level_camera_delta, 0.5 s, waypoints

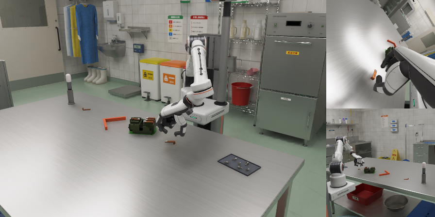R 36 551 1211, 1 98 19, -91 -7 40, 18, tips 24 39 155, 24 95 157, 9 62 105, -14 57 94, -30 55 85. Base. Camera 598, 0 33 95, 100 1 0

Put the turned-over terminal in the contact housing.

R502503499484558492499t500500500i500500500m500500500r500500500l500500500 B500500500
